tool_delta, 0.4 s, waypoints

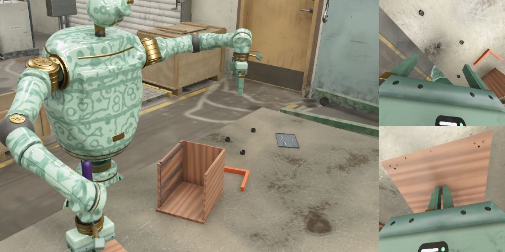R -227 751 802, 0 100 0, -76 0 -65, 7. L 232 537 1677, 0 100 0, 1 0 -100, 110. Base. Camera 809, 1 40 92, 100 -3 0

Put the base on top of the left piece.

R461384390500500482493 L500500504500500500500 B500500500
